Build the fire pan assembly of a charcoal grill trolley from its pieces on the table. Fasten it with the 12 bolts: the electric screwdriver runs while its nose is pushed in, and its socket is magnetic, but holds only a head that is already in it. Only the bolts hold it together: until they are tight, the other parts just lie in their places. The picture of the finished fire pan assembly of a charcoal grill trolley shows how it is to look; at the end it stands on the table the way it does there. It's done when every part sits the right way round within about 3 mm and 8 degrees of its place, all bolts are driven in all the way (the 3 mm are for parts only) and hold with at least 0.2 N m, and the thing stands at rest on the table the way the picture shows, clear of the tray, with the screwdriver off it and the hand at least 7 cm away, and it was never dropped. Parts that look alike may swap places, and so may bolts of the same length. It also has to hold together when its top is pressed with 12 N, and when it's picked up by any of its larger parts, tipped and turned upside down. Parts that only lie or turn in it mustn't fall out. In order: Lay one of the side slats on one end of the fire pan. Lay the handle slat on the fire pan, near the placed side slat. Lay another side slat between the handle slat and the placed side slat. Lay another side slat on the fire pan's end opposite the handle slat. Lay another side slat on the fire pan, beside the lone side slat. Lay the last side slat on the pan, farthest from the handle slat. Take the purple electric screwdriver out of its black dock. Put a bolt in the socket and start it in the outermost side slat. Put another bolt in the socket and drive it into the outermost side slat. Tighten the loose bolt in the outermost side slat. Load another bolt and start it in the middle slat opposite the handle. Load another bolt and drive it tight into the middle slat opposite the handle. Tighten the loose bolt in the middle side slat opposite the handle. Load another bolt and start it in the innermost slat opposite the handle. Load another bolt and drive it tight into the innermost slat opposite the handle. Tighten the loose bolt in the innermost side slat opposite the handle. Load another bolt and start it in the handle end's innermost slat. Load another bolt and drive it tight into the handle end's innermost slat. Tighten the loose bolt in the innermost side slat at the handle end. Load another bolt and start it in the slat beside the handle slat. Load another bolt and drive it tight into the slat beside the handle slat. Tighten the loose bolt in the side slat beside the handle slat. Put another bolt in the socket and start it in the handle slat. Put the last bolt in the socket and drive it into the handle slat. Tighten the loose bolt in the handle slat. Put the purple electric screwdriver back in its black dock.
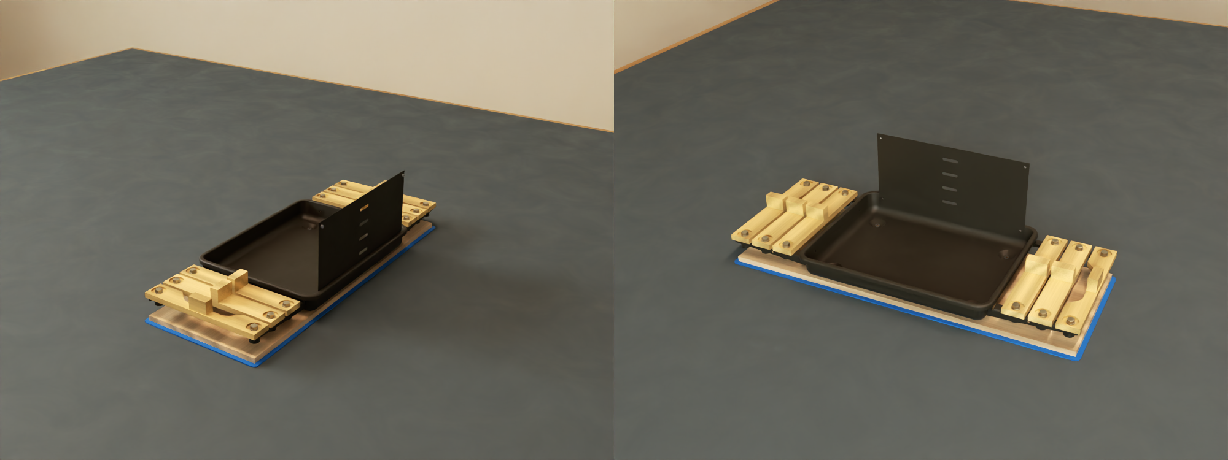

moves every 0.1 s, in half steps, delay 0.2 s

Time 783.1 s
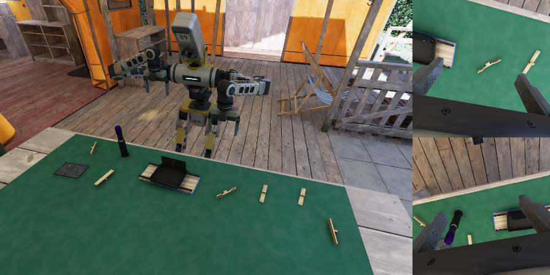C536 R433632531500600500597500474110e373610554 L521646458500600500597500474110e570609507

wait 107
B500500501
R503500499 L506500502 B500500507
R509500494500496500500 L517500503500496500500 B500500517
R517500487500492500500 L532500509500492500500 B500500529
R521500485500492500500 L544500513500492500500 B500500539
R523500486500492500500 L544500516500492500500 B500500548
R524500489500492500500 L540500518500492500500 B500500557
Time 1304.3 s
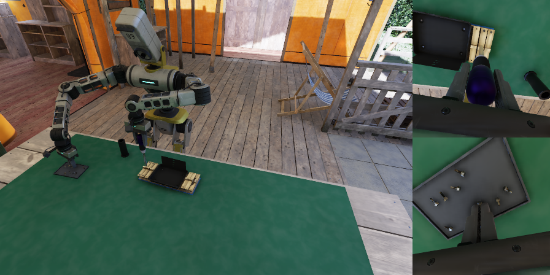C536 R317717470500600500412500548002e307632535 L423665455500600500406500535035e495602465

L492528483e488508497
Re499494497 L496522495
L500514500
L499508502
L500504500
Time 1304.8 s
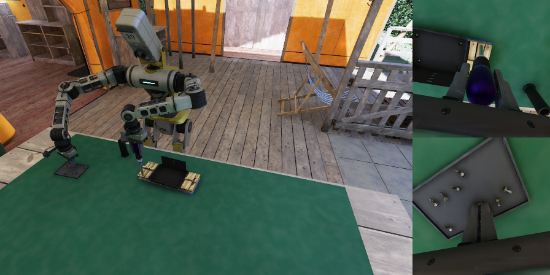C536 R317717470500600500412500548002e307631534 L420672449500600500406500535035e490606463

L500502500
L500502500
L499504502
hold
hold
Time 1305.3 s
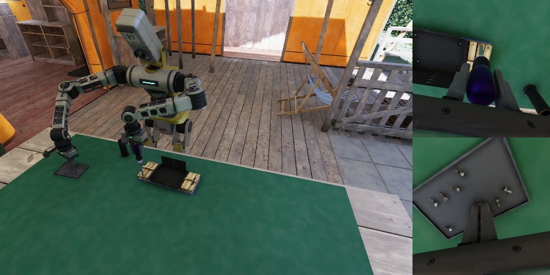C536 R317717470500600500412500548002e307631534 L420674449500600500406500535035e490607463

hold
hold
hold
hold
hold
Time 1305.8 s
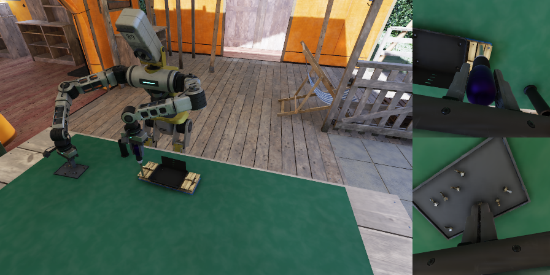C536 R317717470500600500412500548002e307631534 L420674449500600499406500535035e490607463

hold
hold
hold
hold
hold
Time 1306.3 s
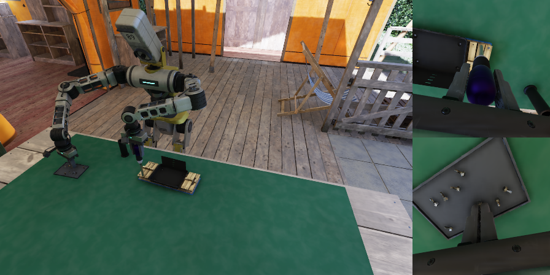C536 R317717470500600500412500548002e307631534 L420674449500600499406500535035e490607463

hold
hold
hold
hold
hold
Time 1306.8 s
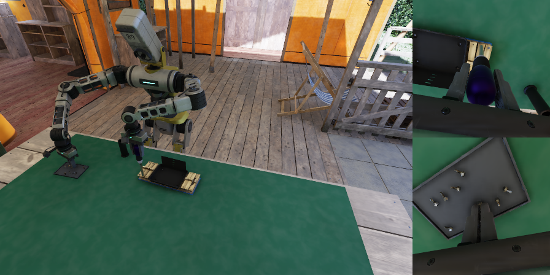C536 R317717470500600500412500548002e307631534 L420674449500600499406500535035e490607463

hold
hold
hold
hold
hold
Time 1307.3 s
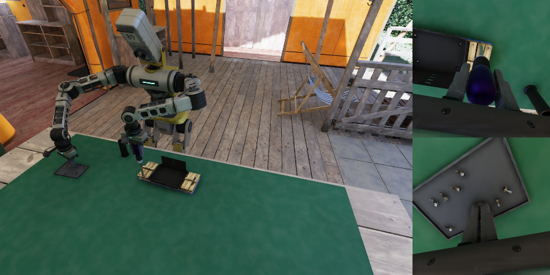C536 R317717470500600500412500548002e307631534 L420674449500600499406500535035e490607463

hold
hold
hold
hold
hold
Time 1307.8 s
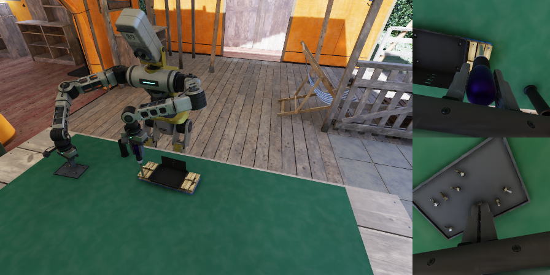C536 R317717470500600500412500548002e307631534 L420674449500600499406500535035e490607463

hold
hold
hold
hold
hold
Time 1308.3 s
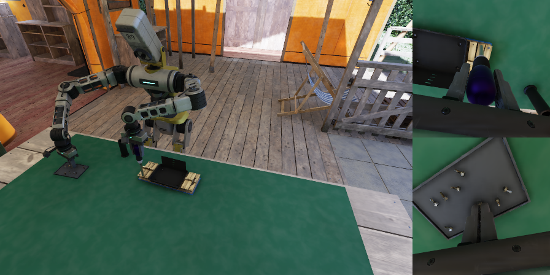C536 R317717470500600500412500548002e307631534 L420674449500600499406500535035e490607463

hold
hold
hold
hold
hold
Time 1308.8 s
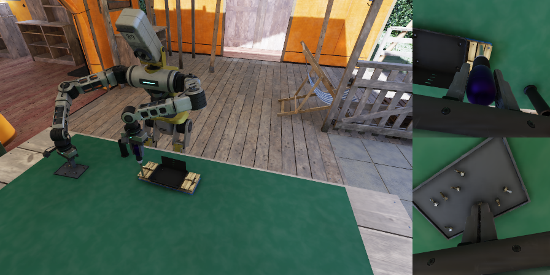C536 R317717470500600500412500548002e307631534 L420674449500600499406500535035e490607463

hold
hold
hold
hold
R499492502500498500500 L500502500
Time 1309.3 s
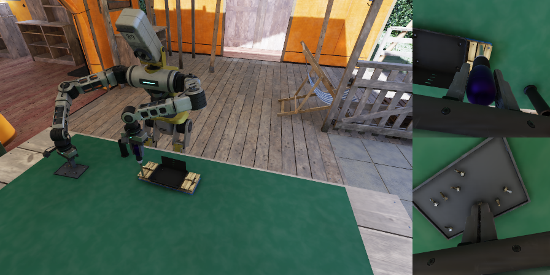C536 R317717470500600500412500548002e307631534 L420674449500600499406500535035e490607463

R501476503499496497500 L500506500
R511460498496482491500 L500510500
R526454493493460481500 L500516500
R539462491488446474500
R550472489483438470500 L500512500
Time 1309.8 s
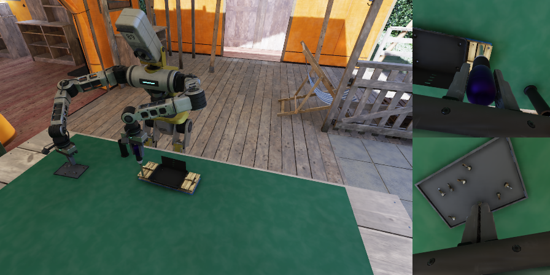C536 R318712470503600499410503543002e306629536 L420675449500600499406500535035e490607463

R555480488479438470500
R556484486476438471500
R560488484470438472500
R565490484467440474500
R569492484464442475500
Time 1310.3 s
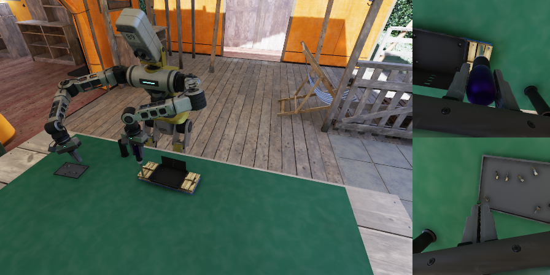C536 R331704467531595491406530486002e305630540 L420675449500600500406500535035e490607463

R572492484461444475500
R575492483456448477500
R578492481453450477500 L503510499
R586492481452452479500
R590492477449454480500e522536483
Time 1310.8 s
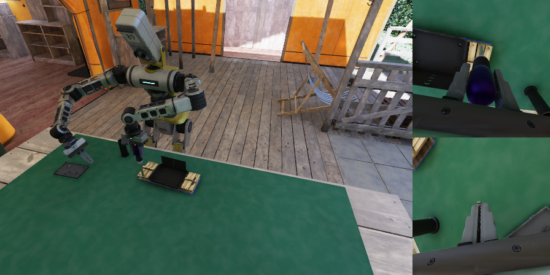C536 R353701462561578483441530425002e306638540 L420675449500600500406500535035e490607463

R593492476454464483500
R594492479465476488500
R582492483481486493500 L500512500
R556492486
R530494490498500499500
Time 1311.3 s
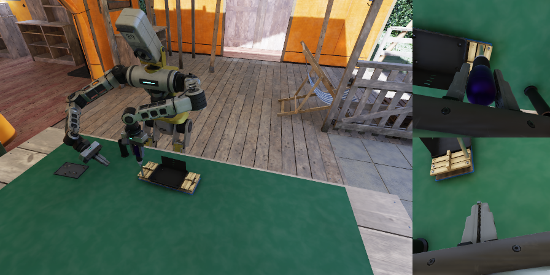C536 R378699456577560479473502404002e313648535 L420675449500600500406500535035e490607463

R511498498
hold
hold
hold
hold
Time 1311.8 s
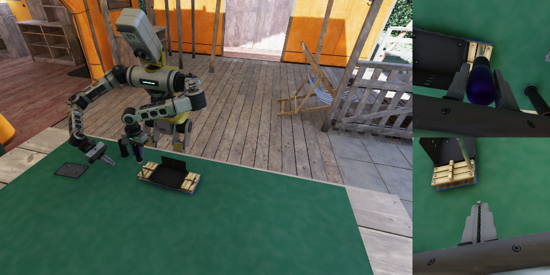C536 R384698454578559478473500404002e315649532 L420676449500600500406500535035e490608463

hold
hold
hold
hold
L501506498
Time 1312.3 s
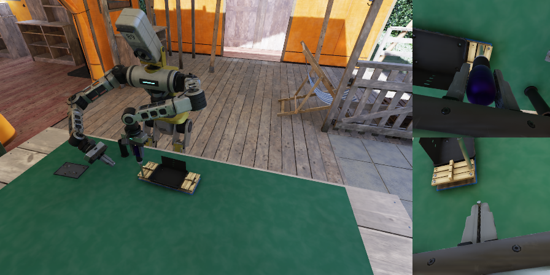C536 R383698454578559479473500404002e315649532 L420676449500600500406500535035e490608463

L501500498
L500498500500496500500
L500500500500492500500
L502498501500492500500
L502494501
L502490501
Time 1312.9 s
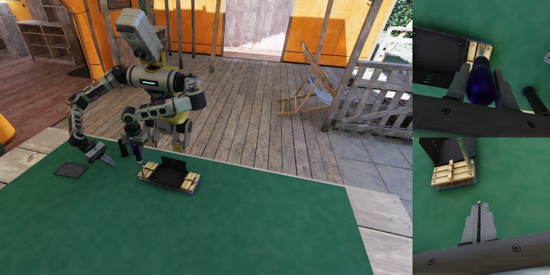C536 R383698454578559479473501404002e315649532 L420675449500600500405500532035e490607463

L502486501
hold
L500496500
hold
hold
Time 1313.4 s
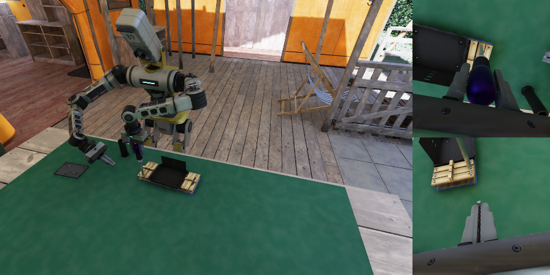C536 R383698454578559479473500404002e315649532 L421673449500600500405500531035e490606463

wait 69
L497486501501500503500
L496470500501500506500
L479450499505500518500
L455434500509500531500
L436434500511500542500
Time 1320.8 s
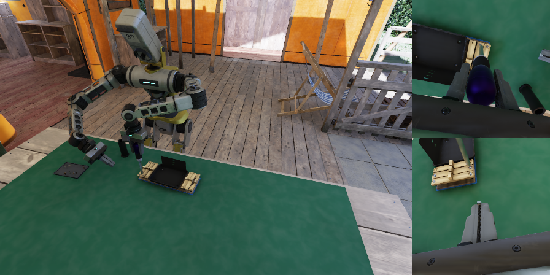C536 R383698454578559479473501404002e315649532 L420671449499600500405499531035e491605464

L427446499512500545500
L436470500509500534500
L451498502506500520500
L469516504
L482524503501500503500
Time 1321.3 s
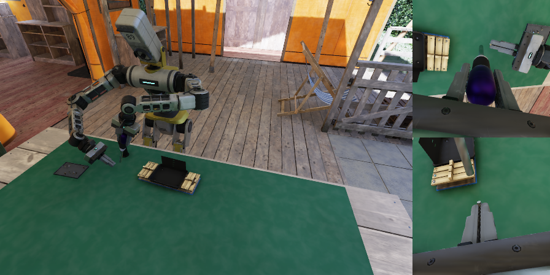C536 R383698454578559479473501404002e315649532 L405656449465593510411464529035e493608464

R500500500 L491518504
L496512502
L498506499
L498504499e500494500
L497502501
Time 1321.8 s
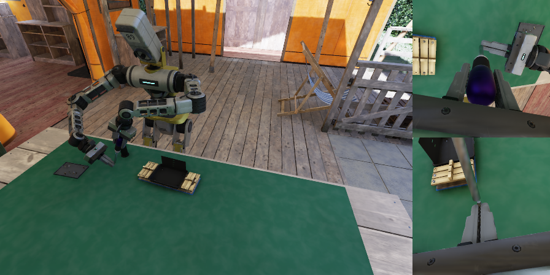C536 R383698454578559479473500404002e315649532 L399661450461592511413460528035e490611463

L499502502
hold
L500500500
R500496500
hold
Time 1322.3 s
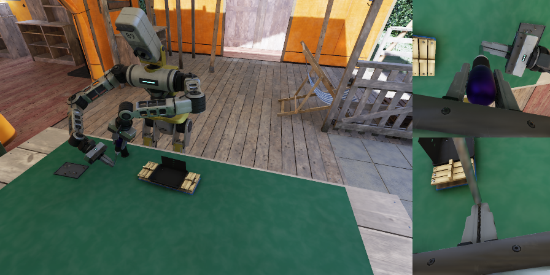C536 R383698454578559479473501404002e315648532 L399662450461592511413460528035e490610463

hold
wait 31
L497502501
L494502501
L493502500
L493502500
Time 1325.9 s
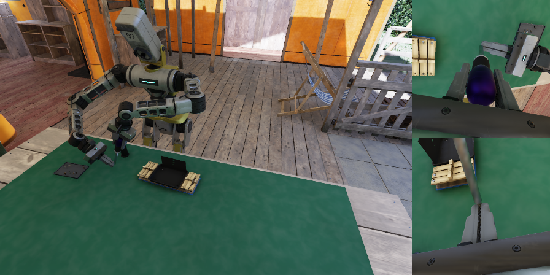C536 R383698454578559479473501404002e315648532 L399662450461592511413460528035e490610463

L494504501
L499508502
L498508503
L498508503
L495508504
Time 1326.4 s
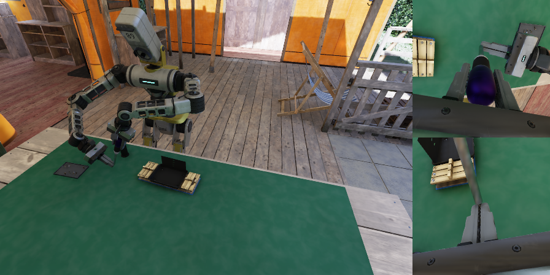C536 R383698454578559479473501404002e315648532 L398662450462592511413460528035e489610462

L493508503
L494508501
hold
L501502503
L502496501
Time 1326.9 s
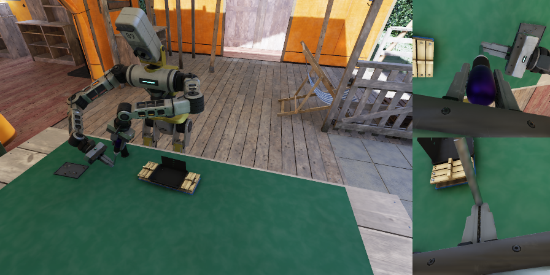C536 R383699454577559479473501404002e315648532 L397663450462592511413460528035e488611462

L502494501
hold
L499500502
hold
hold
hold
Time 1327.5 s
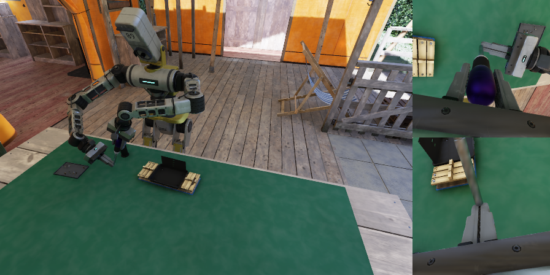C536 R383698454578559479473500404001e315648532 L398662450462592511413460528035e489610462

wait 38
R502500501500500500519
hold
R500502500
hold
R497500501 L501494498
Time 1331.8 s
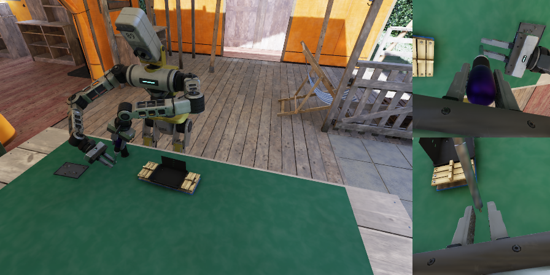C536 R384698454578559479473500404020e315648531 L398663450461592511413460528035e489611462

R488490504 L507482497
R474480507 L515470495
R463476510494496506500 L527466495497500493500
R456476510489488514488 L541472495496500483500
R445482508481476526500 L565490494492500471500
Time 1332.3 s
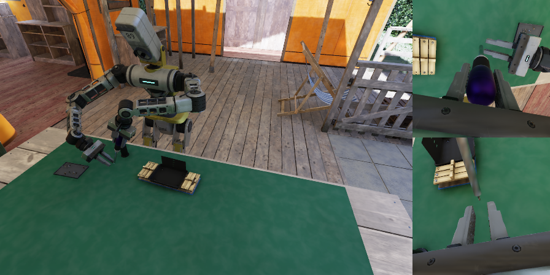C536 R381696455578559479473500404020e314647533 L399660449461592511413460528035e490609463

R435490506473468535500 L585512492489500462500
R431498504470462540500 L590534493490500460500
R433502500473456542500 L581548495490500463500
R434504499476454542500 L557552496494500475500
R436506497477452540500 L530546498498500489500
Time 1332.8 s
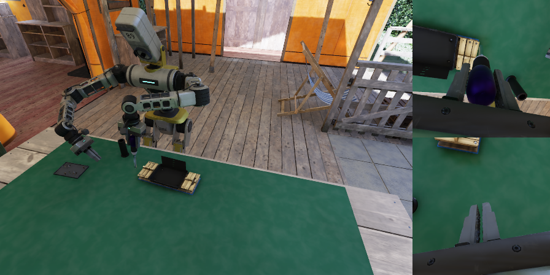C536 R363692457563576483505474403006e309640535 L420661447491600502405491530035e494603464

R436510497480450539500 L512536500
R436512497484450540500 L503526499
R437516498487448539500 L500512500
R437520495490446539500 L500502500
R437526495494444536500 L500498500
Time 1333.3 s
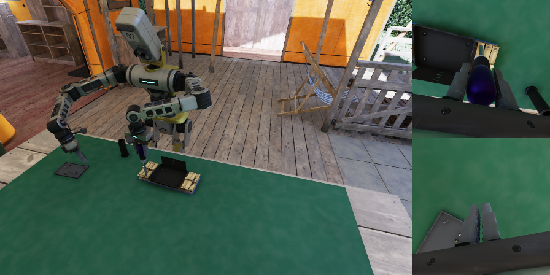C536 R347694457539591490553469421006e310634532 L426671447499600500405499531035e495606464

R435530494496444536500
R435538494500444533500
R438542494502450530500
R454548494502468520500
R472550496502486508500
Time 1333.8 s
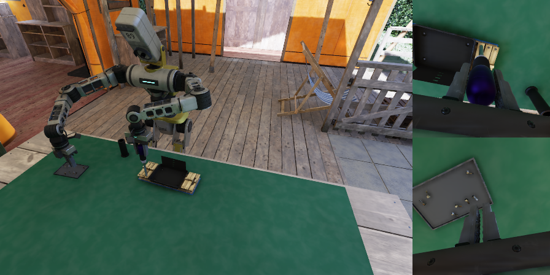C536 R328703455507600499594493466006e313633527 L426672447499600500405499531035e495607464

R487542499501496503500
R498530499
R502516501
hold
L500498500498500499500
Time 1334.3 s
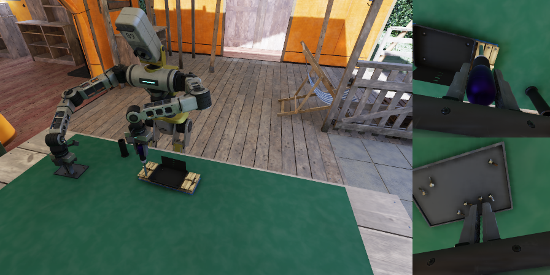C536 R323714455500600500597500477006e316637523 L426672447499600500405499531035e495607464

hold
hold
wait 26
R501508498
R501514498500502500500
R501514498 L500500500
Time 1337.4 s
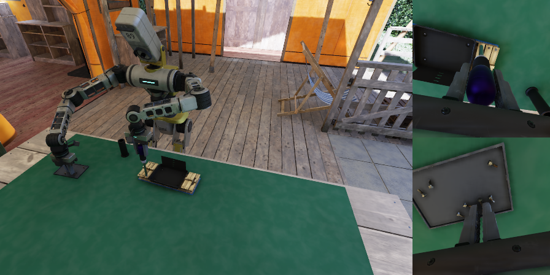C536 R323714455500600500597500476006e316637524 L426672447500600499405500531035e495606464

R501510498 L499502502
L499502502
R500502500500500500503 L499502502
R500502500500500500503 L500504500
R499502502500500500491
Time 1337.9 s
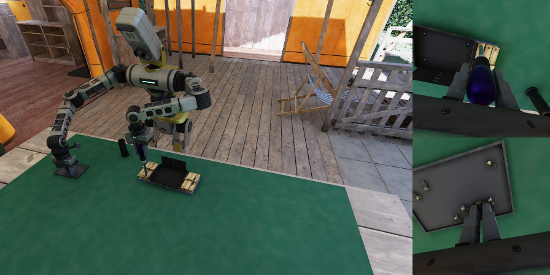C536 R323717454500600500597500475006e317639523 L426672447500600499405500531035e495607464

L500500500
Le496492502
Re497496498
hold
R500502500
